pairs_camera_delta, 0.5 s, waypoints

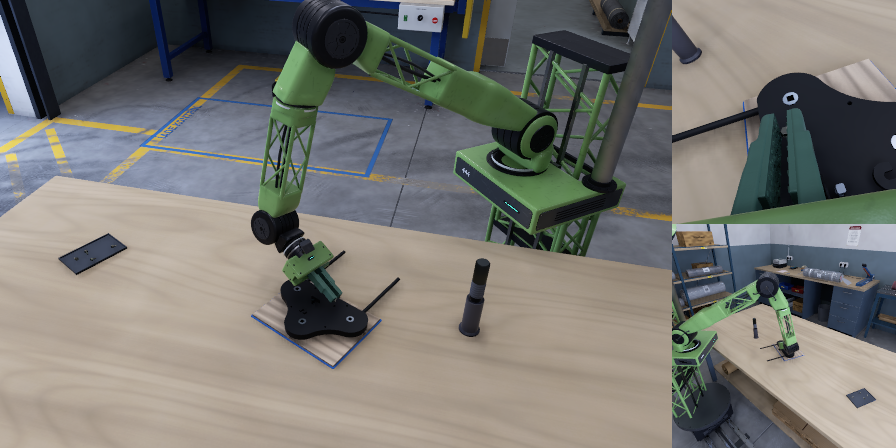R 6 175 1241, 63 73 -25, -70 42 -58, 8. Base. Camera 923, 0 -81 -59

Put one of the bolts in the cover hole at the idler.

position x=+0 y=+9 z=+7 grip=-8
